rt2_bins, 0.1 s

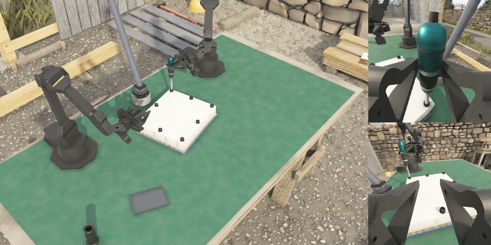R 258 -185 190, 0 99 -10, 100 0 0, 34. L 117 109 215, -43 -88 -21, -90 44 0, 31. Camera 1256 -977 1271, -51 53 -67, 73 69 -1

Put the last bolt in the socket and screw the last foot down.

0 128 128 128 128 128 128 123 128 128 127 128 128 128 152
